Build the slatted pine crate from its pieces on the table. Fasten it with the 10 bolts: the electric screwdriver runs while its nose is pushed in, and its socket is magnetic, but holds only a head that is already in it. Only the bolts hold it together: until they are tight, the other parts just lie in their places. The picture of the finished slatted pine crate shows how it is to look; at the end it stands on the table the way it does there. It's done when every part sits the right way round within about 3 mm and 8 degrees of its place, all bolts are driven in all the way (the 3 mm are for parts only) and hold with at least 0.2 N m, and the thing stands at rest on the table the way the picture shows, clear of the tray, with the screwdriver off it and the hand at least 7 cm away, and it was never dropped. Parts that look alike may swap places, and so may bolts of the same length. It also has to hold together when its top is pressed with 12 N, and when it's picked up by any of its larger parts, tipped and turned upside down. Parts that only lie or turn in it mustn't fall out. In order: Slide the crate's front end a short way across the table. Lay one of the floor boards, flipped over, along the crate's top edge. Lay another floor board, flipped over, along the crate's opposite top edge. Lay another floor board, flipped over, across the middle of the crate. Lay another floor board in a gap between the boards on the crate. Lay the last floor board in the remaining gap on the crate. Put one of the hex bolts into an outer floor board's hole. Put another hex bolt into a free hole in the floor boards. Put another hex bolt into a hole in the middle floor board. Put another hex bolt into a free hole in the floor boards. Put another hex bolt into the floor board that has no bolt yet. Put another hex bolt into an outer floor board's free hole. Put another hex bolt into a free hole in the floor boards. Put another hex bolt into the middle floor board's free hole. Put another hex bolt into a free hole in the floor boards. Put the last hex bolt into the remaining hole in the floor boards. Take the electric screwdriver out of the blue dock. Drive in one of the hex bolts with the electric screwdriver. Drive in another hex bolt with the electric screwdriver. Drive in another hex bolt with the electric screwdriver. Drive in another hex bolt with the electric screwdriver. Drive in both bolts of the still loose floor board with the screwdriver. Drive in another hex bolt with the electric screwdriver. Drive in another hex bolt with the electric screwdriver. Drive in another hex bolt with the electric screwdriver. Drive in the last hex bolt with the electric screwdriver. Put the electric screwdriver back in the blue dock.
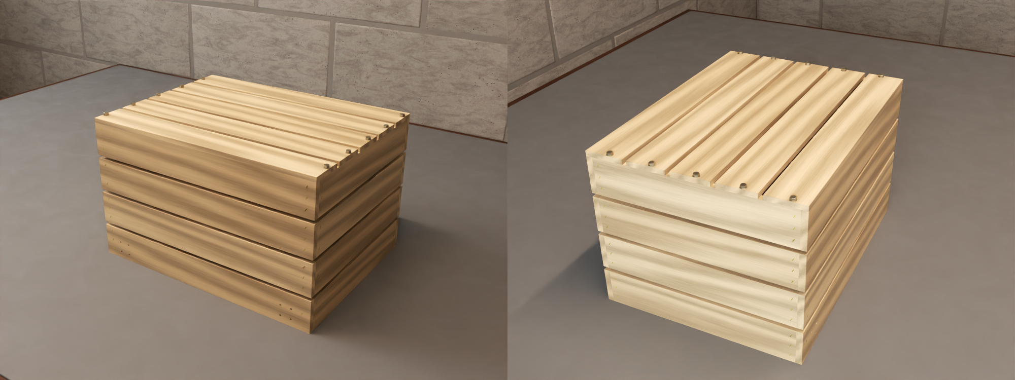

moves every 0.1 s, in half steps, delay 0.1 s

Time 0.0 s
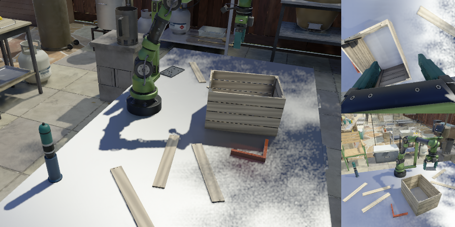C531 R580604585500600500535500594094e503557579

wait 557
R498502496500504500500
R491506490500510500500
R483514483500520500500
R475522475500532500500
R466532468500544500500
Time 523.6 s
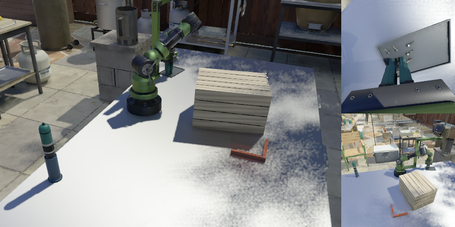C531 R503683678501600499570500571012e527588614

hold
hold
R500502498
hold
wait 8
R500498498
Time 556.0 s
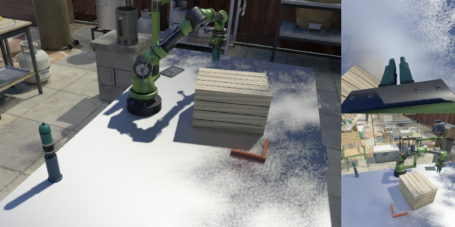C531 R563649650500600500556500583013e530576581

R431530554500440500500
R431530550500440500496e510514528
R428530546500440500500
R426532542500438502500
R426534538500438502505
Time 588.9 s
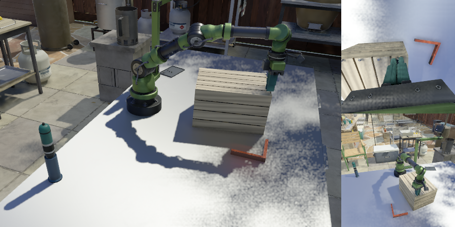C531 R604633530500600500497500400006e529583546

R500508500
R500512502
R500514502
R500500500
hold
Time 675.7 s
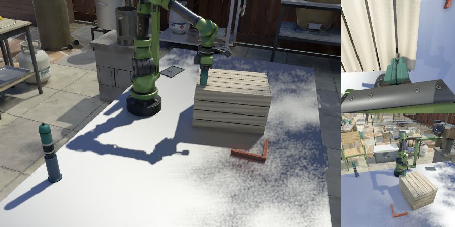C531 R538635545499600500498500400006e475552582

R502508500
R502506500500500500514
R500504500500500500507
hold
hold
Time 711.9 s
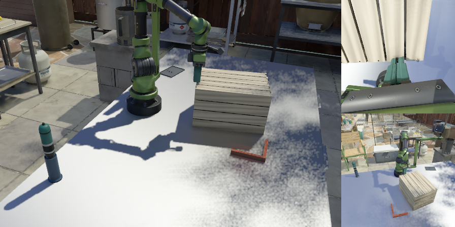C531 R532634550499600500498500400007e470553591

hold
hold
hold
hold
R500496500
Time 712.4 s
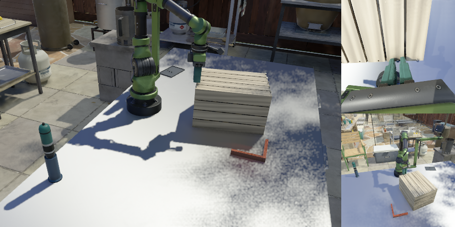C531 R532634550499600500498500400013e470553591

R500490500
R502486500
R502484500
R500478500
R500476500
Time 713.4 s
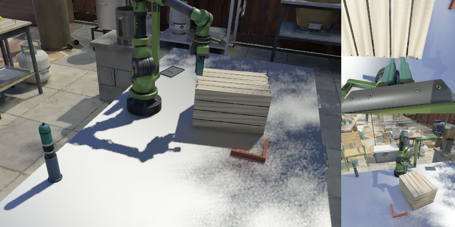C531 R535626554499600500515500401013e469553591

R534494542500444500500
R537496546500440500500
R539496548500438500500
R535500554502438500500
R533502558502438500500
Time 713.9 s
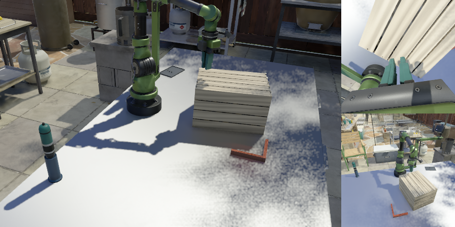C531 R545625567499600500565500424013e471552586

R531502560500438500500
R529500560500438500500
R528500563502438498500
R526502565502438498500
R522502569500438500500
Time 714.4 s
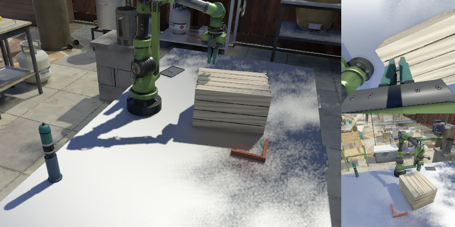C531 R552625584500600500596500473013e476552580

R518502571500440500500
R514502569502440500500
R512506569502438500500
R510514574500438500500
R504522576500438500500
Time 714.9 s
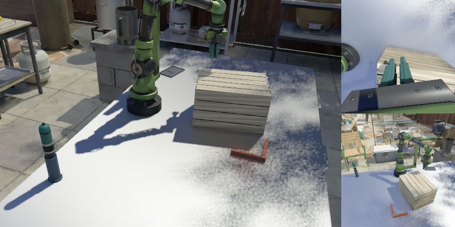C531 R555627603500600499595501531013e485552575

R496532578502438500500e549510479
R490540579502438500500
R488544577500440500500
R486544577500438500500
R484540579502438500500
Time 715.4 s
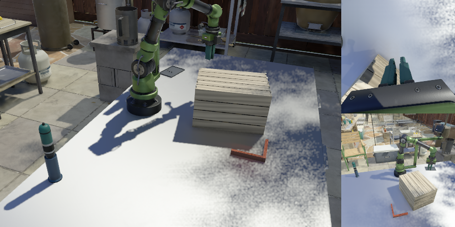C531 R553638624500600499562501578013e501557572

R480538579502438500503
R474538580502438500500
R466540578502438500500
R464542576502440498495e550530531
R462542574500440498500
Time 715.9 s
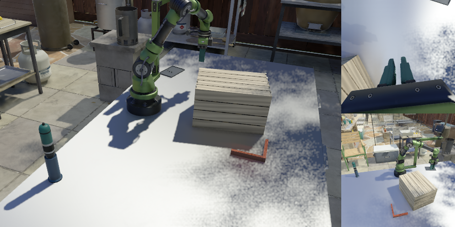C531 R545649646500600500508500600016e515564579

R458540576500438500500
R454540577500438500500
R450542575502438500500
R444540571502438500500
R438538568500438500500e521536557
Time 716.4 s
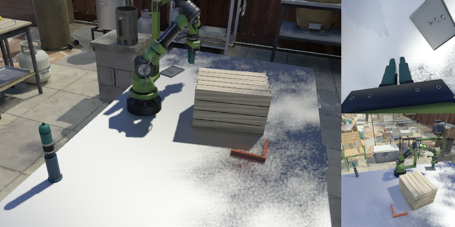C531 R531660666501600500452501587011e524573594

R435538564500440500500
R435540560502440502500
R437540554502444502500
R443540547500450500500
R454540539500460500500
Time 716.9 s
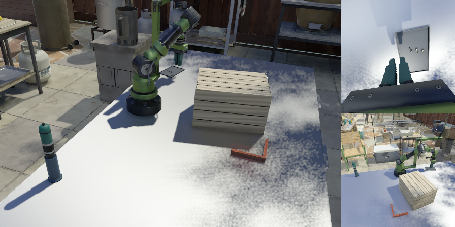C531 R514671681500600500413500550011e525582610

R467536526502474500500
R481530515502486500500
R490522507500494500500
R498512502
R500504500
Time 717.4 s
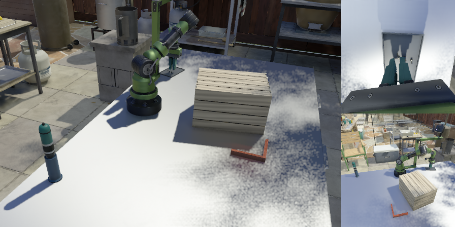C531 R509678685500600500407500538011e525587616

hold
R500500500
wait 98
R500500502
R500502502
R498502502
R498502502
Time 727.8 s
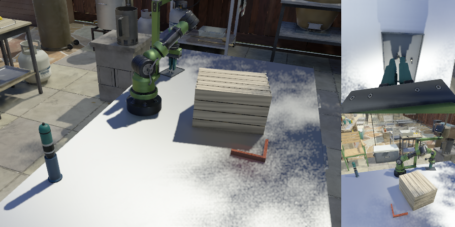C531 R509678685500600500407500538011e525587617

R498500502500498500500
hold
hold
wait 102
R498500500
hold
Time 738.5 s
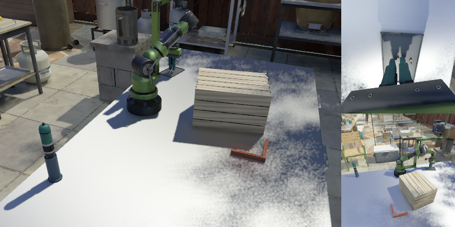C531 R508678685500600500407500537011e525587617

R498500500500502500500
hold
hold
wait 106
R500500500502500500500
R500502500e506504498
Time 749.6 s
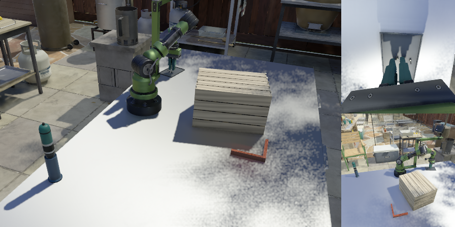C531 R508678685500600500407500538011e524587617

hold
hold
R502500500
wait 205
R502500498
hold
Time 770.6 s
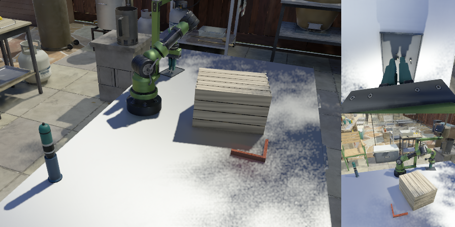C531 R509679685500600501407500538011e525588616

R500500498498500500500
hold
hold
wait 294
R500498502500504500500
R500494502500510500511
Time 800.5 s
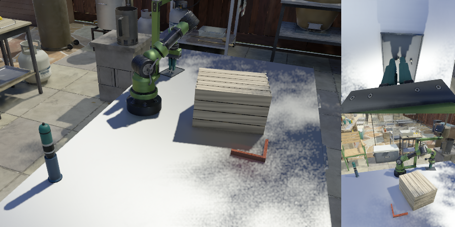C531 R508678685500600500408500539011e525588617

R500488500500522500500
R500482498500536500500
R500478496500548498500
R502476494500558498500e491482490
R500478496500562500500
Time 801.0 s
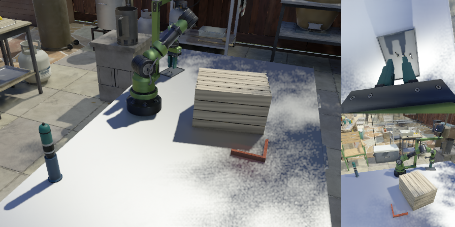C531 R509673684501600500428501569022e523584615

R500484496500564500500
R500492496500564500500
R500502496500564500500
R500512496500564500500
R502520498500564500500e500504504
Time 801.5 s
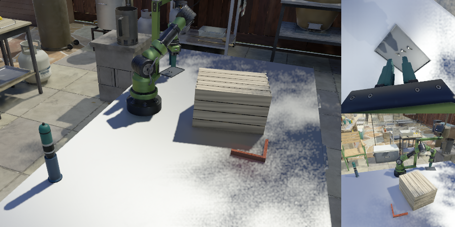C531 R508672683501600499480501598022e520580615

R504524498500560500500
R502526500502552500500
R500520500502540500500
R500514500500528500500
R500506500500514500500
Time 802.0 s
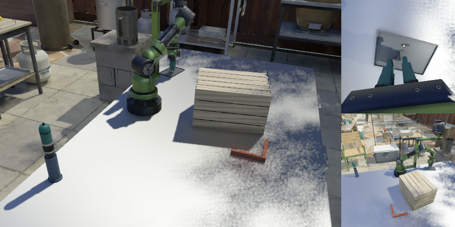C531 R509678683501600499524500597022e520582616

R500502500
R500500498500502500500
hold
hold
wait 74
R498506500500498500500
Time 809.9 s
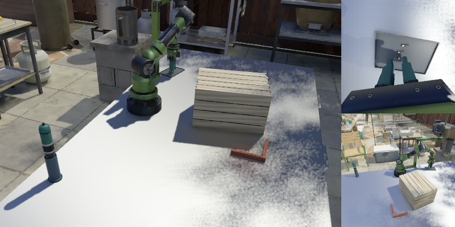C531 R509678683501600500526500597022e520582616

R496512498
R498516498500498500500
R500518498
R502514500e512514501
R502510500
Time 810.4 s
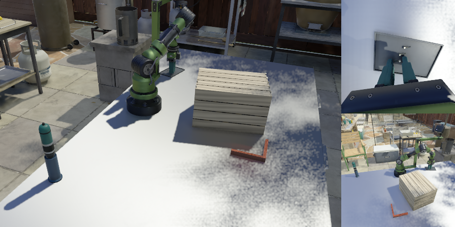C531 R508682683501600500524500597022e521584617

hold
hold
R500500500500500500478
hold
hold
hold
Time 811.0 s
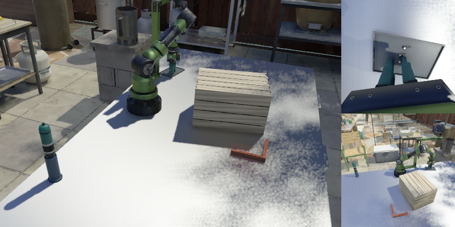C531 R509683683501600500524500597015e522584617

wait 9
R498498500
R498492500
R498488500
R500486500
R504488500
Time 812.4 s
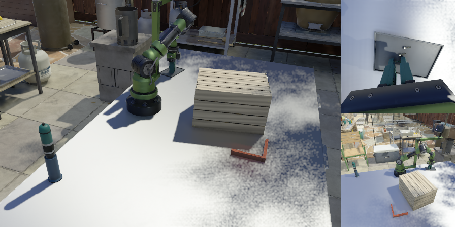C531 R508681683501600500524500597015e521583617

R508494500
R510502497
R510506495
R506508496
R504510498
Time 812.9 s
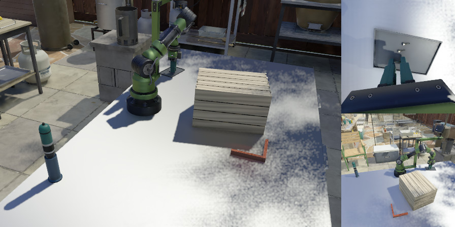C531 R510681682501600500524500597015e522583616

R502510500
R500506500
R498504500
hold
R500500500
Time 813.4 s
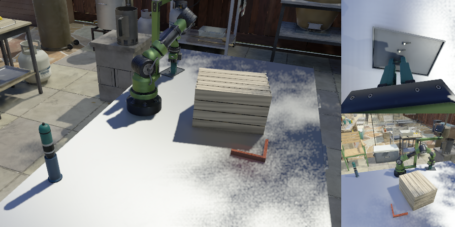C531 R510682682501600500524500597015e522584617

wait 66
R500500500500500500514
R500500500500500500507
hold
hold
hold
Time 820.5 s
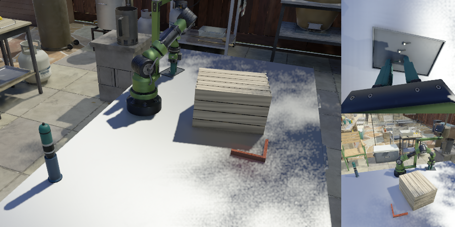C531 R511682682501600500524500597022e522584616

R500496500e506504498
R500492500
R500488502
R498484502
R500478502
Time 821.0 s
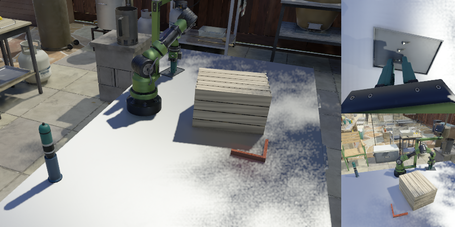C531 R510679682501600500524500597022e522584616

R502476502500498500500
R502480502500496500500
R500484502500490500500
R500480504500478500500
R500478504500466500500
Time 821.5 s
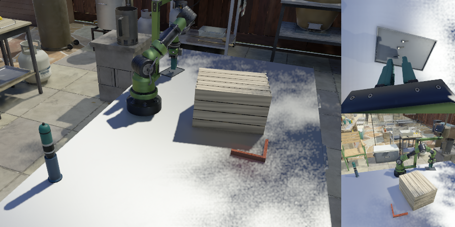C531 R511674683501600500516500599022e521581614

R500480504500452500500
R500484502500444500500
R500490502500440500500
R500496504500438500497e510510499
R500500504498436500507
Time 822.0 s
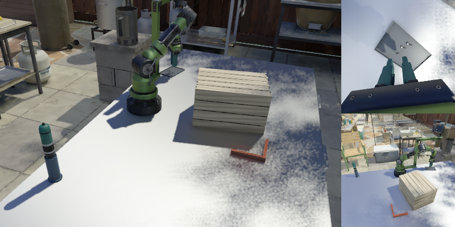C531 R511671684501600500465500594022e522582613

R498502502498436500504
R496506504500436500500
R498514502500436500505e512516503
R500520504500436500500
R502522502500440500500
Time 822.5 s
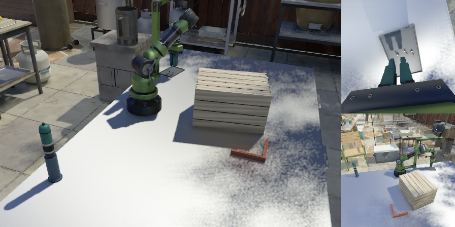C531 R510673685500600500418501557014e525585614

R502522502500448500500
R500522502500458500500
R500516502500470500500
R498508502500482500500
R498502502500492500500
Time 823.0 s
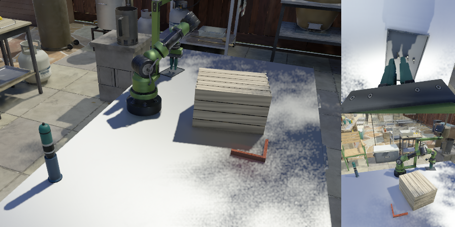C531 R510678685501600500403501525014e526588616

R500500500
hold
hold
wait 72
R500502500
R498506498502498500500
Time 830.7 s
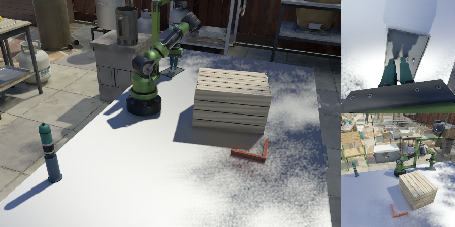C531 R511678685501600500403501525014e526588616

R496512496
R498518494500498500500
R498522496e510516501
R498518498500498500500
R498512500
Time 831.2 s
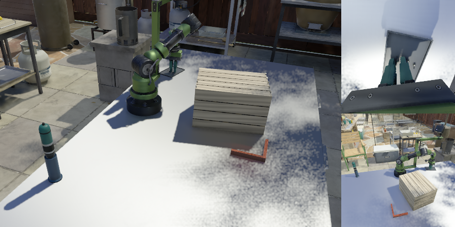C531 R510683684500600501403500523014e528591616

hold
R500502500500500500486
hold
hold
hold
hold
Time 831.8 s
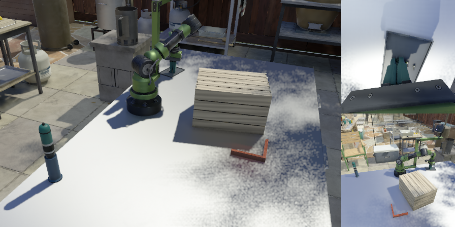C531 R510683684500600500403500523006e528591616

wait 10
R502498500
R502494500
R502488500
R500482500
R500476500
R502476498
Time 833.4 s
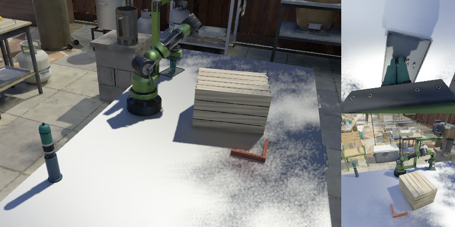C531 R510680684501600501403500522006e527589615

R504478496500504500500
R511480489500510500500
R523476481500522500500
R534470470500534500500
R546464461498546500500
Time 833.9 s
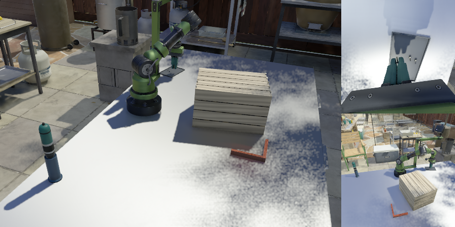C531 R514673681501600501406500534006e527584609

R556462455498556502500
R559464451500560500500e503472444
R557466447500562500500
R553466443500562500500
R551464441500562500500
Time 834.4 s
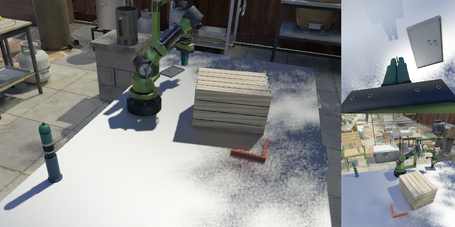C531 R530662667500600501442500581006e526575594

R549464439498562500500
R549462439498562500500
R545464439498562500500e475474453
R541464438500562500500
R537466436500562500500
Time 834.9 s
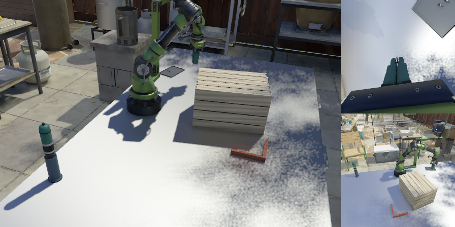C531 R542653652500600500491500600006e520567581

R533466436500562500500
R531466436498562500500
R529464436498562500500e459476474
R524464433500562500500
R520464431500562500500
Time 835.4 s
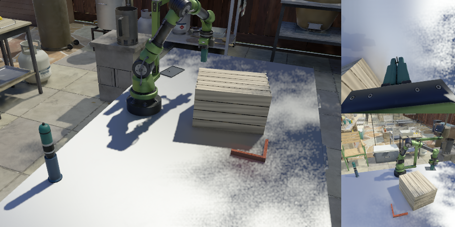C531 R551642633500600500553500585006e508560573

R518466433498560500500
R516466435498560500500
R512464435500562500500
R510464433500562500500
R506466432500562500500
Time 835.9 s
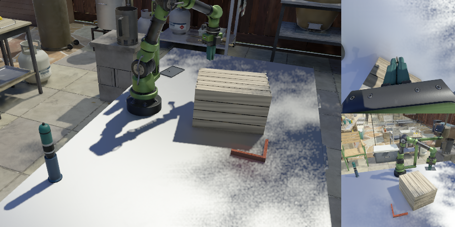C531 R555634616500600500588500547006e493554572

R504470432500562500500
R500472434498562500500
R498478436498562502500
R494486436500562500500
R492494436500562500500
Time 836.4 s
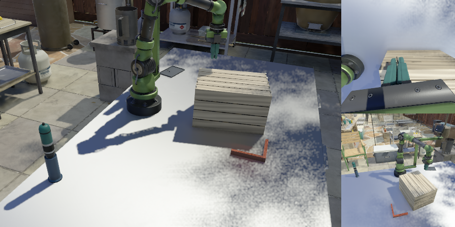C531 R556626597500600500599500484006e483552576

R490498436500562500500
R487502439500562500500
R487500441498562500500
R485498441498560502500
R481498445500560500500
